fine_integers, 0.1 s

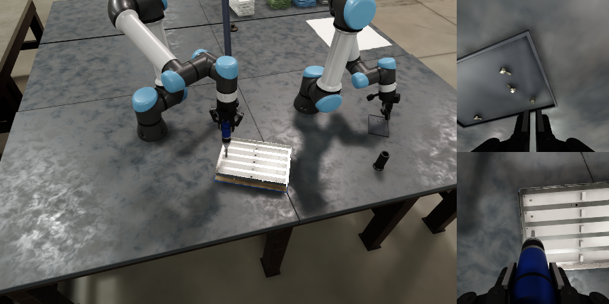R 349 -108 227, 0 -1 -100, 50 87 -1, 38. L 277 758 41, 30 23 -93, -61 79 0, 6. Camera 1227 -321 1076, -65 16 -74, 24 97 0
34922,-10779,22693,8110,30293,-163,3771,27711,75772,4096,-8938,26205,1684,601

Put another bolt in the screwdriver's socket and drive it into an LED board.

34887,-10784,22199,8111,30289,-94,27,27651,75718,3229,-8936,26192,1708,800
